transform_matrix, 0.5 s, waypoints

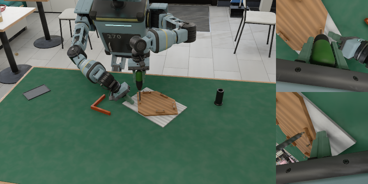R 555 152 781, -9 64 -76, 11 -76 -65, 0. L 559 201 937, 10 1 -99, 18 -98 0, 36. Base. Camera 1769 449 1752, -79 -17 -59, -18 98 -4
right matrix: 0.990 0.106 -0.092 0.555 0.141 -0.756 0.639 0.152 -0.002 -0.646 -0.764 0.781; gripper: 0.000
left matrix: 0.979 0.178 0.103 0.559 0.177 -0.984 0.014 0.201 0.104 0.004 -0.995 0.937; gripper: 0.036
base: 0.000 0.000 0.000

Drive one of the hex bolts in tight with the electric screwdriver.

right matrix: 0.990 0.104 -0.095 0.554 0.141 -0.762 0.632 0.151 -0.007 -0.640 -0.769 0.775
left matrix: 0.978 0.179 0.104 0.559 0.178 -0.984 0.017 0.203 0.105 0.002 -0.994 0.933; gripper: 0.023
